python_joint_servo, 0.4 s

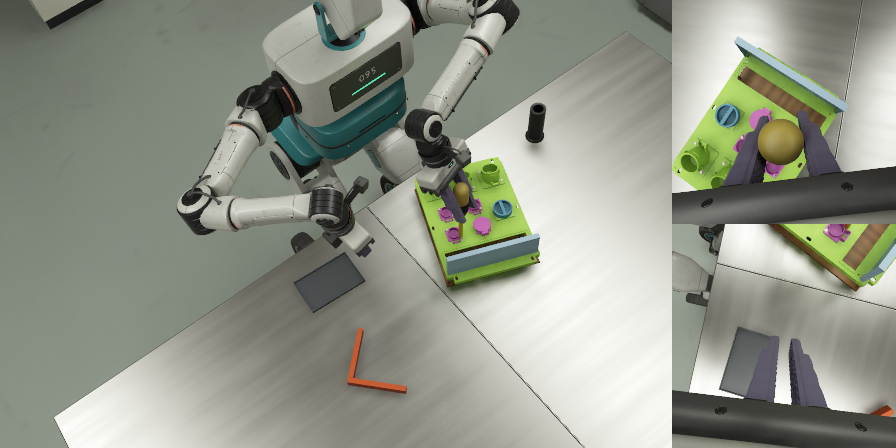R joints 101 58 -81 100 -69 99 -48, 434 -250 169, -5 24 -97, 100 8 -3, 14. L joints 124 2 -109 84 -77 79 -85, 510 -17 173, 36 12 -92, 30 -95 0, 35. Torso joints 230. Base. Camera 1211 -631 1663, -49 21 -85, 58 80 -14
right.servo_j([1.759, 1.017, -1.415, 1.750, -1.206, 1.729, -0.842])
right.gripper.move(0.014)
left.servo_j([2.156, 0.028, -1.907, 1.462, -1.339, 1.385, -1.490])
left.gripper.move(0.035)
torso.move(0.230)
base.move(0.000, 0.000, 0.000)

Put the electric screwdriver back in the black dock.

right.servo_j([1.759, 1.017, -1.414, 1.751, -1.206, 1.729, -0.841])
left.servo_j([2.205, 0.091, -1.882, 1.497, -1.300, 1.443, -1.476])
left.gripper.move(0.024)
